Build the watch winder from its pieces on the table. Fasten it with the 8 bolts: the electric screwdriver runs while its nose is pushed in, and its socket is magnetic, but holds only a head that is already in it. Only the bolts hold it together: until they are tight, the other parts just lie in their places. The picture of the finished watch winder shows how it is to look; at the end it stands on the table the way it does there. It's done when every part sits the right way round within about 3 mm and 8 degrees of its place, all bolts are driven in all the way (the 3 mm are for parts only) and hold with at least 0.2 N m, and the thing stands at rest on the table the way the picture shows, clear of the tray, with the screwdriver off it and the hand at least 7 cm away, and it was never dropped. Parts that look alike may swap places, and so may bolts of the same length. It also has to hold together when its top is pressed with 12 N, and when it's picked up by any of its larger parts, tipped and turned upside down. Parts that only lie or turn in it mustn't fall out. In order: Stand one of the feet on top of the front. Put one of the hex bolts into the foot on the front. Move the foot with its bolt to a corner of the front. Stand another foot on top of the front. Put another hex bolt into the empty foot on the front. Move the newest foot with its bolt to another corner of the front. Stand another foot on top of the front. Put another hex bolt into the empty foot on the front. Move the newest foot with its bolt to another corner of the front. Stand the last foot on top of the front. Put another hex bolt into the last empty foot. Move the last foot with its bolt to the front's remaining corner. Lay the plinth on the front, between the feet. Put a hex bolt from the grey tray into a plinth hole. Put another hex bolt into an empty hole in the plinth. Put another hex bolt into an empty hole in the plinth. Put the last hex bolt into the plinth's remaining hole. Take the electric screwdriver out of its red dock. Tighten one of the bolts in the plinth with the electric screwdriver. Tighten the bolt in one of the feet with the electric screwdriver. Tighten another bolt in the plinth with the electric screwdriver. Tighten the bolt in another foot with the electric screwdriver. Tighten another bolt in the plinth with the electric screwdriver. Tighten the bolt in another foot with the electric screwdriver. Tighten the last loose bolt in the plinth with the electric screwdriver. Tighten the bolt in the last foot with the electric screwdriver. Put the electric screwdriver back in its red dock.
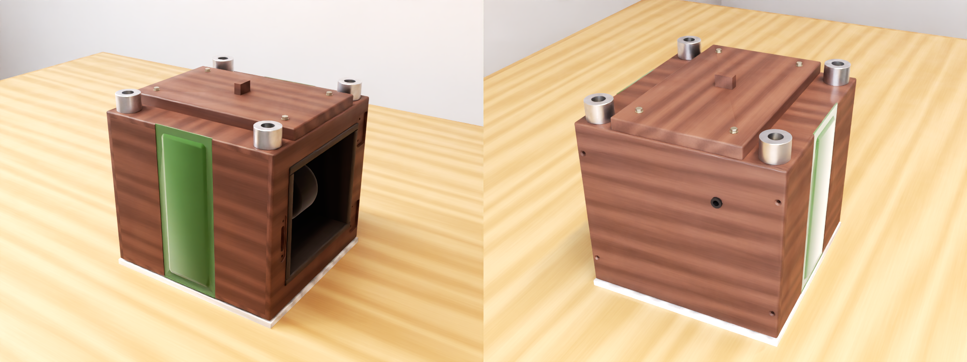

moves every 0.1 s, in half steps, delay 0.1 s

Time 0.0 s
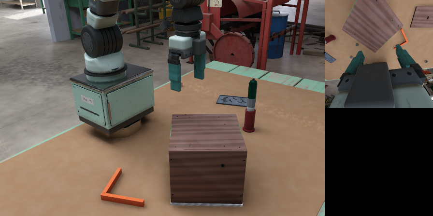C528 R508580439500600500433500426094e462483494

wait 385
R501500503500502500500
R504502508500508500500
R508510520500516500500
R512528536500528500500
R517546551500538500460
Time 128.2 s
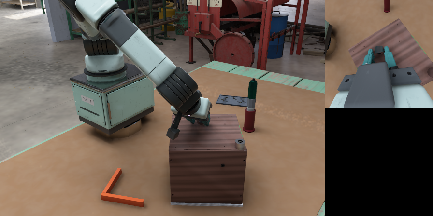C528 R518612445532571562589499455033e444520443

hold
hold
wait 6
R500498500495500502500
R500496500490500505500
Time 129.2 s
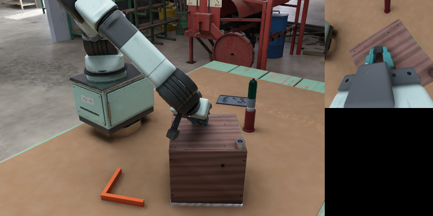C528 R518612445532571562589500454025e444521443

R500494500479500509500
R501494498470500517500
R502494501460500521500
R500496500455500524500
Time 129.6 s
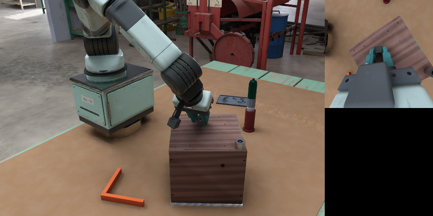C528 R518611444525583549589500454025e447513448

R500494500450500524500
R500494500450500526500
R500496500452500527500
R500496500452500525500
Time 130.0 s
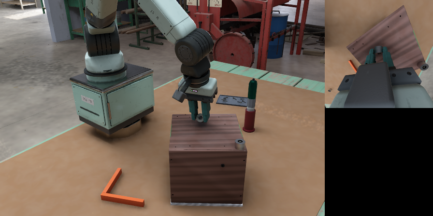C528 R518610445509598517589500454025e459499464

R500496500452500525500
R501498503450500526500
R499500502452500527500
R499502502452500525500
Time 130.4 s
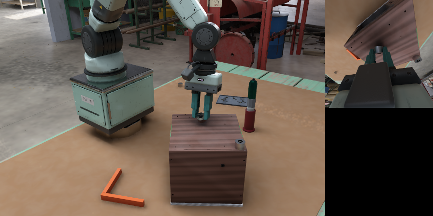C528 R518609445491598482589500454025e473493481

R499502502452500525500
R499504502450500524500
R502504501455500524500
R502504501463500520500
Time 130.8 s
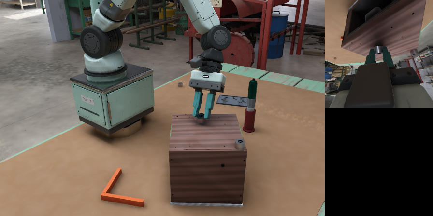C528 R518610445476583451589499455025e488494495

R502506501473500516500
R500506500482498508500
hold
R500500500497500501500
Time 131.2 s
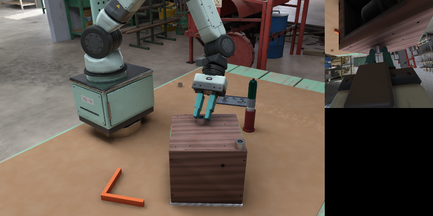C528 R518611445469571437589499455025e498500502

hold
hold
hold
R500504500
R500508500
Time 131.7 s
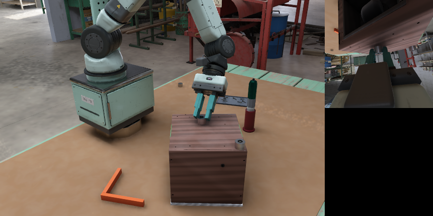C528 R518611445468571437589499455025e498500502

R499510502
R499512502
R500500500
hold
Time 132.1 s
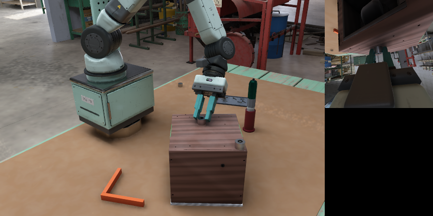C528 R518612445468570436589499455025e499501502

hold
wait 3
R499500502500500500515
R499500502500500500509
hold
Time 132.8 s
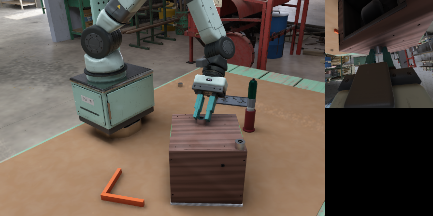C528 R518611445468571437589499455025e499501502

hold
hold
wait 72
R499486497
R499464497
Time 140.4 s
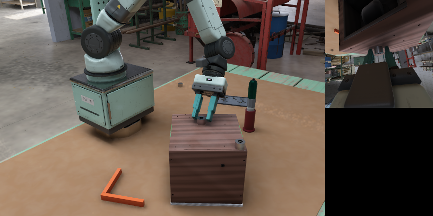C528 R518611445468571437589500455034e498501502

R504456508503502499500
R512464524508504496477
R527480548516508491500
R538492576524512488500
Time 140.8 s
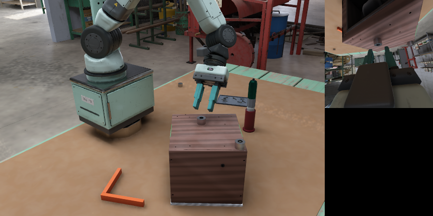C528 R520603448469574440588499453034e493496503

R548504595530516483500
R552512602533516480500
R552520602531516480500
R552526601531516480500
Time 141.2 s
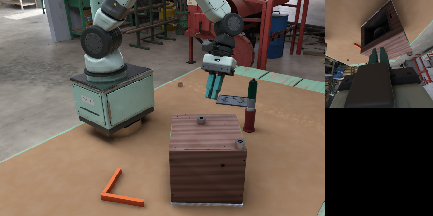C528 R530605468474588461583500444011e491494504

R552528596530516477500
R552524596530518477500
R554524601529518474500
R554528597529516474500
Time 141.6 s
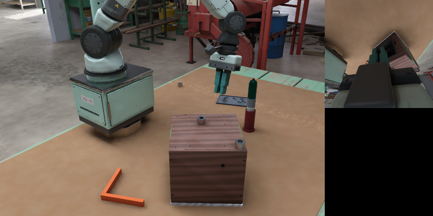C528 R541610489485597482575500434011e492495504

R552532601527516474500
R550532602527516474500
R548532601526516471500
R547534597526516471500
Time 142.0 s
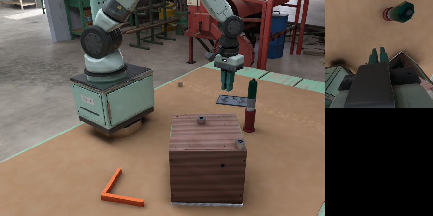C528 R552616510503600502567500426011e494497504

R550536595524516470500
R549538593523516472500
R546538594522516470500
R544538595520516469500
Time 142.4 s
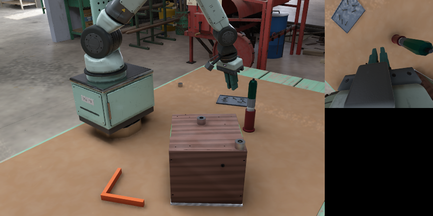C528 R562624530524595517558500418011e500501505

R543536591517514470500
R545538591518514468500
R546540590518514468500
R543542591517514470500
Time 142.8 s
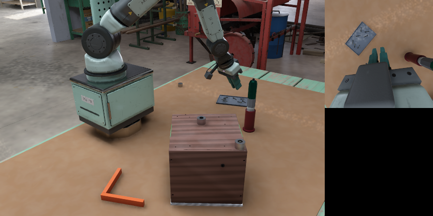C528 R571631549547585526549500413011e508509513

R542542588516514470500
R543546586514516469500
R540548577510514472500
R536548569510512474500
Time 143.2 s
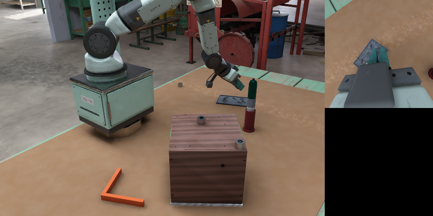C528 R580640568566570528539500408011e518522526

R528544555508510478500
R517540540506508485500
R509532527502504490500e514550520
R503524514500502494500
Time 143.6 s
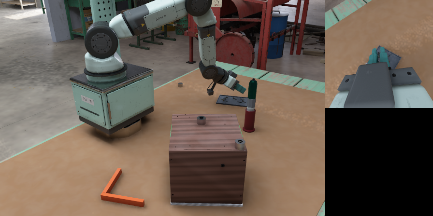C528 R586649578576559527533500406011e524537537

R502514505
hold
hold
hold
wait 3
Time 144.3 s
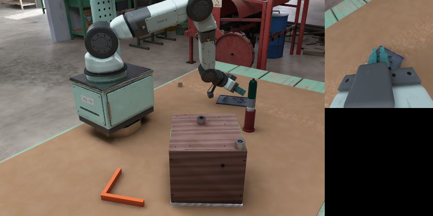C528 R586651579577558526532499405011e525542538

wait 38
R500502500
R499506502500502500500
R499508502
R497508501500502500500
R499510497
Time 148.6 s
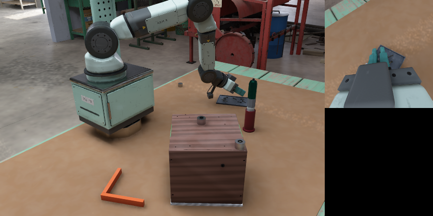C528 R586653580578557525531499405011e525543538

R500510500
R503510499
R500510500
R500510500500502500500
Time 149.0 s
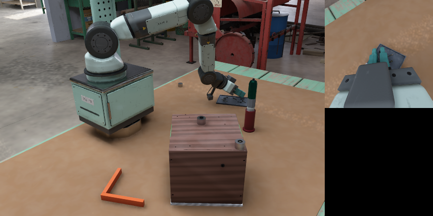C528 R586655580578557525531499405011e525545539

R500510500
R500510500
R500510500
R500510500
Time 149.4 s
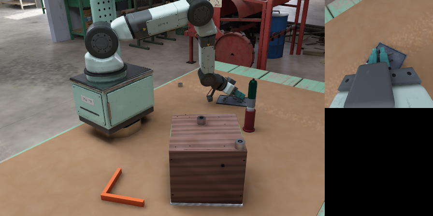C528 R586657580578558524530499405011e526547539

R500510500
R500508500
R500500500
hold
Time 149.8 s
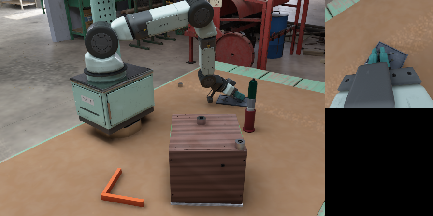C528 R586658580578557525530499405011e526548539

hold
hold
hold
hold
hold
R500500500500500500489
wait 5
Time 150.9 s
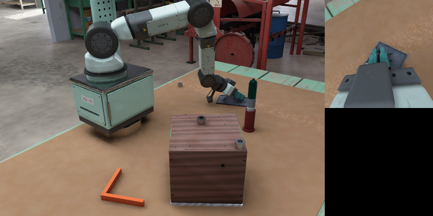C528 R586658580578557524530499405007e526548539

hold
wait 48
R498492499
R499480497
R492464482500496504500
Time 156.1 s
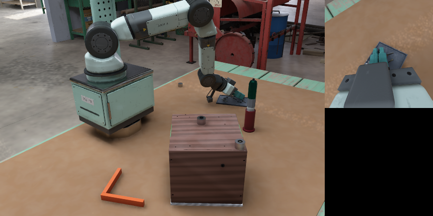C528 R586657580578557524530499405006e526547539

R482448463498494512500
R472442443494490517500
R466440430492488522500
R462440418491486524500
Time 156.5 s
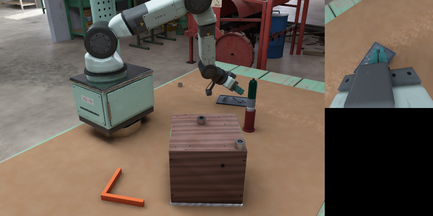C528 R582646571572564527535500406006e523535533

R459444414490484526500
R457450414488484526500
R455452409486484527500
R455454409486484527500
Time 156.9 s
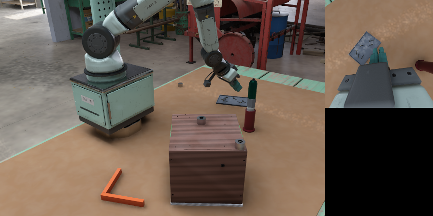C528 R573635553556578528545500411006e515517517

R458458412486484527500
R460460408484484526500
R458460406484484526500
R455460404481482527500
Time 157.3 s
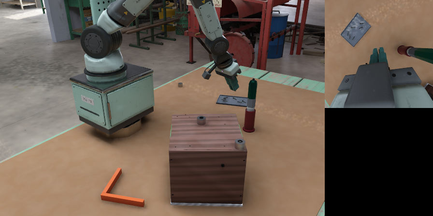C528 R564626534537590524555499417006e503505503

R451464407481482527500
R450464405480484525500
R452464401480484525500
R452464399478482524500
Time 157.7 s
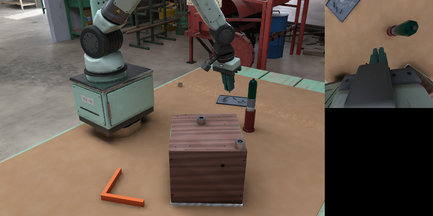C528 R554618514518597514565499424006e493499494

R452464395478482526500
R450466398476482525500
R450468400474482524500
R448470399475482523500
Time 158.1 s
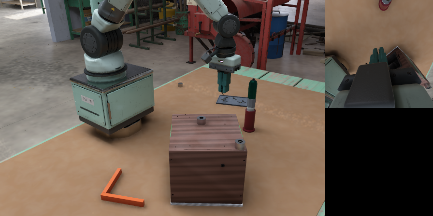C528 R543611493500600500574500433006e486495491

R445472394473482522500
R445474396473482522500
R445474396471482521500
R449480402472482517500
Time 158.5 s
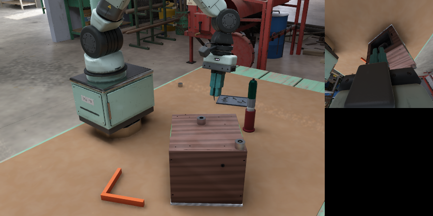C528 R532605471486597480582500443006e482492492

R454488412473484516500
R460498425476486512500
R472506445481488510500
R482510463489492507500
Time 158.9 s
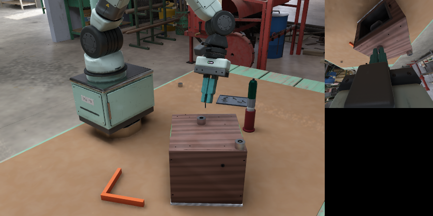C528 R523603454480590461588499452006e480491492

R490514481494496504500
hold
R500504500
hold
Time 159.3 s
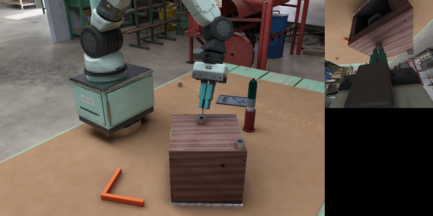C528 R521605450478588457589500455006e482492491

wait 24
R497502497
R496504494
R495504492
R495502490
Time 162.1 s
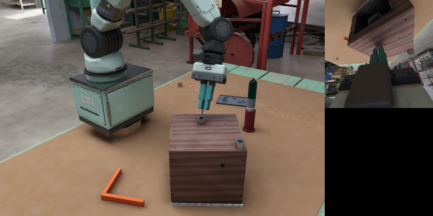C528 R520605450478588457589500455006e482492491

R495502490
R496504492
R498508495
R498510499
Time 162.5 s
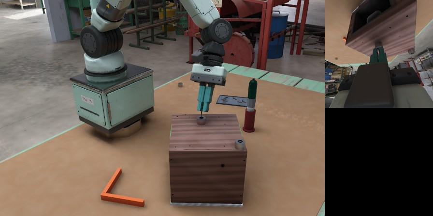C528 R519606448478588457589500455006e482493490

R500510500
R500510500
R500508500
R500508500
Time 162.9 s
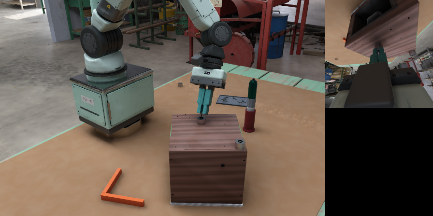C528 R519608448478588457589500455006e483494490

R501506498
R501506498
R500504500
R500504500
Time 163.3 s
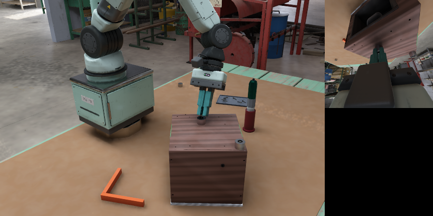C528 R519610448478588457589500455006e484494489

hold
hold
R500500500
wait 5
R500500500500500500530
hold
hold
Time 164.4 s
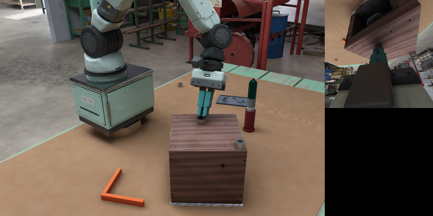C528 R519610448478588457589500455008e484494489

hold
hold
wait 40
R499502497
R498504495
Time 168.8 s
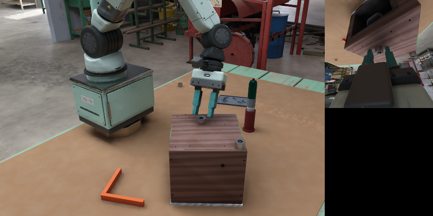C528 R519610448478588457589500455036e484494489

R495508492
R493510489
R492512488
R495508492
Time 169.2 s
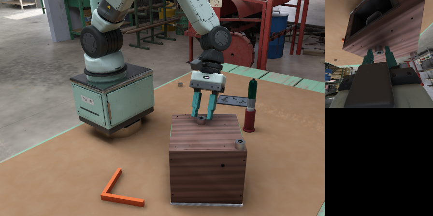C528 R518611446478588457589500455036e484495488

R498504495
hold
hold
R500500500500500500464
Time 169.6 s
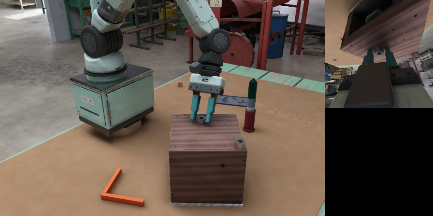C528 R518612445478588457589500455036e484496487

hold
hold
hold
hold
hold
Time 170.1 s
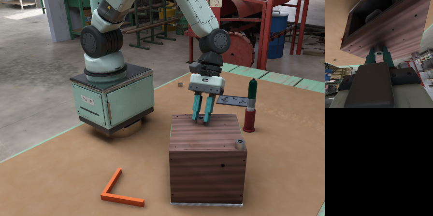C528 R518612445478588457589500455025e484496487

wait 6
R500486500
R502468501
R507456505501498498500
R514454509500492500500
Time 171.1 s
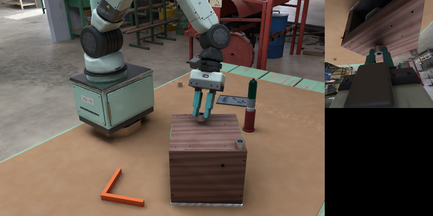C528 R518608445478588457589500455025e483494488

R538462523500476500500
R568476540500458500500
R583494548500450500500
R577512546500452500500
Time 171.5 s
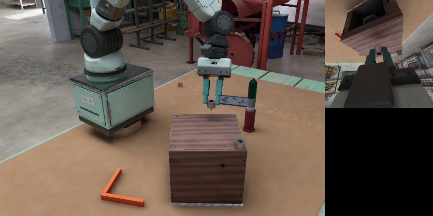C528 R528601451488588454597500476025e480491492

R564522539500460500500
R550526531500470500500
R535524521501480498500
R517518511500488500500
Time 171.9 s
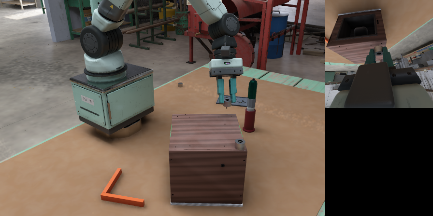C528 R541606459500588452600500502025e486493494

R507510505
hold
hold
hold
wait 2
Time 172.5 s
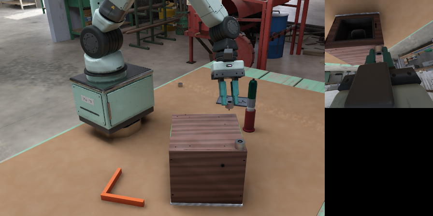C528 R542608460502588452600500505025e488495494

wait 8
R501500498
R500500494
R500500489
R500500489
R502502490
